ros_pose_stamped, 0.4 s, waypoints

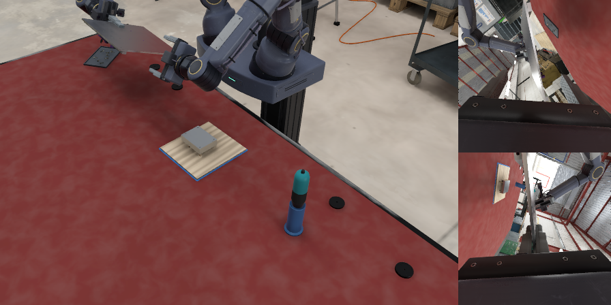R 480 -161 222, -1 100 -4, -41 3 91, 4. L 482 102 236, -1 -98 -18, 65 13 -75, 94. Base. Camera 1035 1109 872, -47 -58 -67, -78 62 0
right_pose: {position: {x: 0.4800, y: -0.1608, z: 0.2221}, orientation: {x: -0.155, y: 0.704, z: 0.678, w: 0.141}}
right_gripper: {position: 0.0038}
left_pose: {position: {x: 0.4820, y: 0.1019, z: 0.2364}, orientation: {x: 0.268, y: 0.721, z: -0.601, w: 0.219}}
left_gripper: {position: 0.0937}
base: {forward: 0.0000, left: 0.0000, turn_left: 0.000}

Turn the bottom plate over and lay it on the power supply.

right_pose: {position: {x: 0.4703, y: -0.1735, z: 0.1764}, orientation: {x: -0.102, y: 0.719, z: 0.683, w: 0.082}}
right_gripper: {position: 0.0000}
left_pose: {position: {x: 0.4838, y: 0.1205, z: 0.2252}, orientation: {x: 0.423, y: 0.749, z: -0.450, w: 0.239}}
left_gripper: {position: 0.1100}
base: {forward: 0.0000, left: -0.0003, turn_left: 0.000}
